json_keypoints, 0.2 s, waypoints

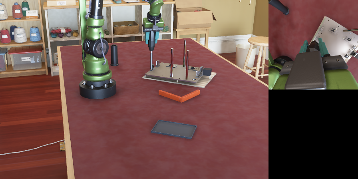R 300 177 184, 0 38 -92, 100 -1 0, 37. Camera -162 -1522 617, 20 91 -37, 98 -22 -1
{"arm": {"points": [300.2, 130.6, 294.4, 272.1, 177.0, 183.7, 328.9, 176.5, 183.6]}}

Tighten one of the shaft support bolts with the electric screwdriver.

{"arm": {"points": [301.0, 130.2, 290.3, 280.3, 176.9, 179.8, 320.8, 176.5, 179.5]}}
